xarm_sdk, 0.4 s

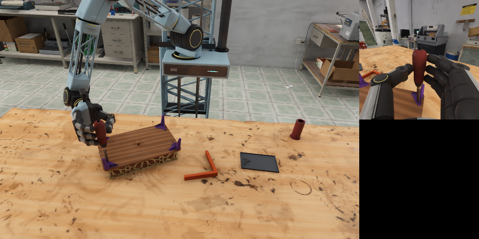R 719 -259 202, 77 64 -4, 64 -77 -3, 30, tips 0 -27 175, 30 25 177, 0 26 178, -30 24 178. Camera 1359 60 702, -83 -6 -56, -8 100 2
arm.set_servo_cartesian([719.2, -259.5, 201.5, -141.8, -87.2, 1.7])
arm.set_gripper_position(166)
arm.move_thumb(0.0, -27.0, 175.2)
arm.move_index(30.3, 25.4, 177.4)
arm.move_middle(0.0, 26.0, 177.5)
arm.move_ring(-30.3, 23.8, 177.5)

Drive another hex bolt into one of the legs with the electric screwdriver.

arm.set_servo_cartesian([719.2, -259.4, 200.0, -141.5, -87.2, 1.4])
arm.set_gripper_position(182)
arm.move_thumb(0.0, -28.4, 174.5)
arm.move_index(30.3, 27.8, 177.8)
arm.move_middle(0.0, 28.2, 178.3)
arm.move_ring(-30.3, 26.0, 177.7)
